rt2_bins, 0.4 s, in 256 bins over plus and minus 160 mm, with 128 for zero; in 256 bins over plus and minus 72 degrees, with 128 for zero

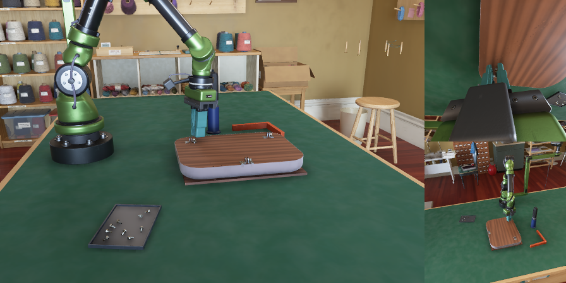R 323 -63 65, -8 -3 -100, 36 -93 0, 12. Camera 200 -1078 375, 15 94 -32, 99 -16 -1

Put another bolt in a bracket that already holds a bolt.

0 101 104 154 128 129 126 198
